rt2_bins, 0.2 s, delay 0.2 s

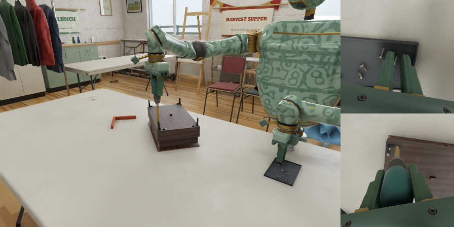R 628 -387 261, 1 0 -100, -27 -96 0, 34. L 414 65 25, 0 0 -100, -99 11 0, 11. Base. Camera 1269 240 515, -70 -61 -36, -65 76 -1

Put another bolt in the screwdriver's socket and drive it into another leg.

0 128 128 126 128 128 128 255 128 128 128 128 128 128 229 128 128 128
